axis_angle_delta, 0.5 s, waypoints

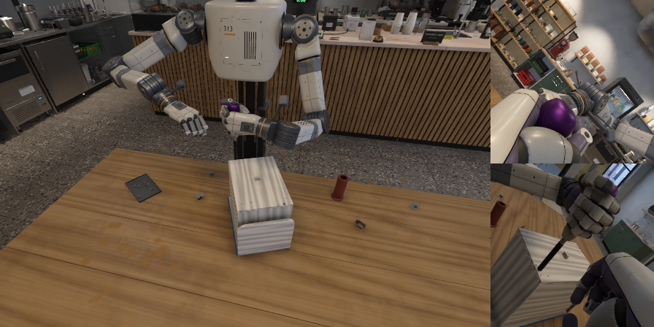R 448 -76 268, 12 32 -94, 33 88 34, 4, tips 18 33 106, 18 61 108, 7 43 74, -10 40 66, -21 40 59. L 403 9 373, -72 -69 9, -70 71 -10, 0, tips 37 -63 103, 20 -34 73, 5 -34 71, -9 -31 64, -21 -31 61. Base. Camera 1101 232 712, -77 -17 -62, -22 98 0

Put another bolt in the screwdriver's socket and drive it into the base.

right position: 0.0 0.0 0.0; gripper: 0.3; thumb: 0.0 0.1 0.0; index: 0.0 0.0 0.0; middle: 0.0 0.0 0.0; ring: 0.0 0.0 0.0; little: 0.0 0.0 0.0
left position: -0.1 0.0 -0.6; thumb: -0.3 -1.1 -0.6; index: 0.1 -1.1 -1.9; middle: 0.2 -0.8 -1.6; ring: 0.0 -1.0 -1.0; little: 0.0 -1.2 -1.2
base: 0.0 0.0 0.0
